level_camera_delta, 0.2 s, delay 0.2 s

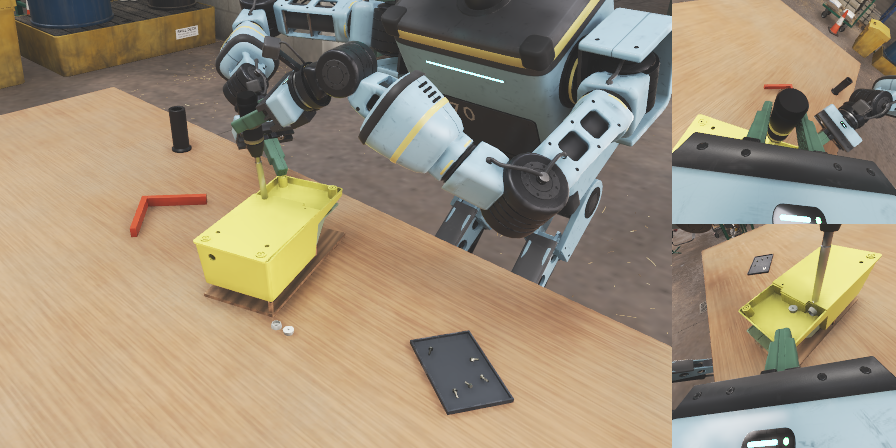R -102 529 1107, 37 48 -79, -90 -2 -43, 0. L -145 392 1003, -77 51 38, 35 -16 92, 33. Base. Camera 656, 0 51 86, 100 0 0

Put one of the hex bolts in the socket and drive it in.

R500516501505499500500 L496503493502498500489 B500500500
